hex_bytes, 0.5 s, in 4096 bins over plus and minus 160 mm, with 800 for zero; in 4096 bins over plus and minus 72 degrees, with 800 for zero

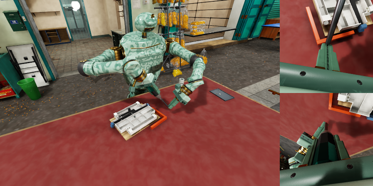R 66 392 593, 57 82 10, -72 44 53, 33. L 165 514 609, -63 77 -11, -17 0 99, 1. Base. Camera 598, -3 55 83, 100 5 0

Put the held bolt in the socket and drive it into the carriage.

7F97F57FF7FF802A35FFF800800800800800800FF0800800800
